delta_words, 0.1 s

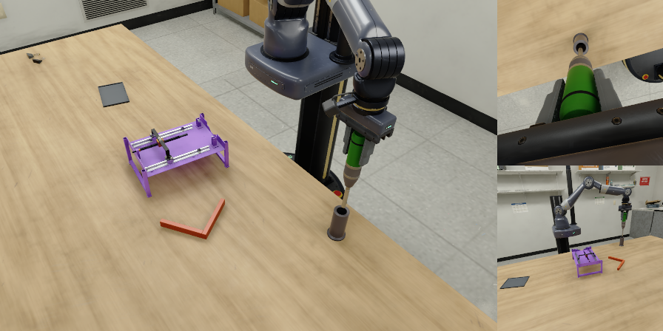R 235 563 660, 0 100 0, -59 0 81, 37. Base. Camera 842, 1 67 74, 100 -1 0

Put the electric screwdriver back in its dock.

R down 1 away 1 tipaway 0 close 37
